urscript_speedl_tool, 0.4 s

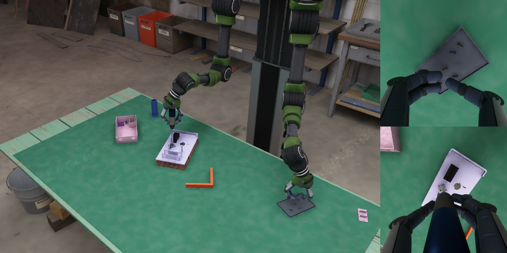R -108 1034 1625, -3 100 1, 95 3 30, 26, tips 0 -21 144, 12 22 146, -12 21 146. L 462 1189 1203, -12 99 -2, 93 10 -36, 5, tips 0 12 129, 12 -11 131, -12 -11 130. Base. Camera 1231, -1 55 84, 100 1 0

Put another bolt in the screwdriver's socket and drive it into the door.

speedl(in_tool([0.001, -0.002, 0.009, 0.00, 0.00, 0.00]), a=5) # right
rq_move(233) # right
set_thumb([0.000, 0.000, 0.000]) # right
set_index([0.000, 0.000, 0.000]) # right
set_middle([0.000, 0.000, 0.000]) # right
speedl(in_tool([0.000, 0.000, 0.000, 0.00, 0.00, 0.00]), a=5) # left
rq_move(243) # left
set_thumb([0.000, 0.000, 0.000]) # left
set_index([0.000, 0.000, 0.000]) # left
set_middle([0.000, 0.000, 0.000]) # left
set_base([0.000, 0.000, 0.000])
